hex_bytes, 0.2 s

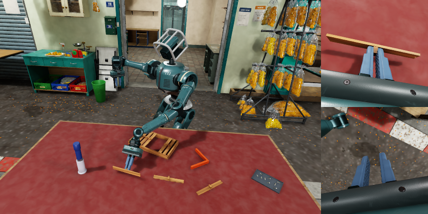R -340 590 1514, 0 100 0, -84 0 -55, 20. L -161 818 795, -23 65 -72, -94 4 33, 7. Base. Camera 1625, 1 47 88, 100 -3 0

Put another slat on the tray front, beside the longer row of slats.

800800800800800800D218BF7D165786A78A950FFF800800800
